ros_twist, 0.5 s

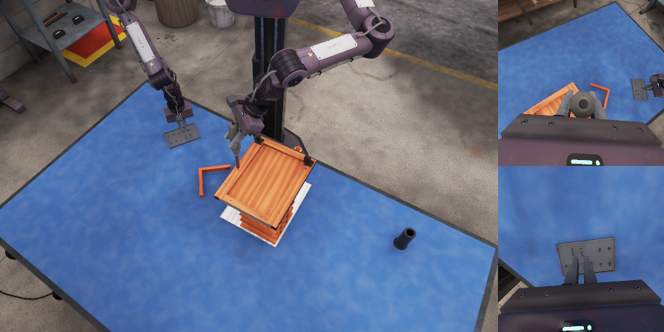R 342 -298 70, 3 3 -100, 57 -82 -1, 9. L 608 17 391, 32 -48 -81, -83 -56 0, 29. Base. Camera 1208 247 1186, -54 -16 -83, -23 97 -4

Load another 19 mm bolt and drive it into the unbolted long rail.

right_twist: {linear: {x: -0.007, y: -0.006, z: -0.057}, angular: {x: -0.04, y: 0.05, z: 0.01}}
right_gripper: {position: 0.009}
left_twist: {linear: {x: 0.115, y: 0.187, z: 0.013}, angular: {x: 0.00, y: -0.01, z: 0.11}}
left_gripper: {position: 0.000}
cmd_vel: {linear: {x: 0.000, y: 0.000}, angular: {z: 0.000}}
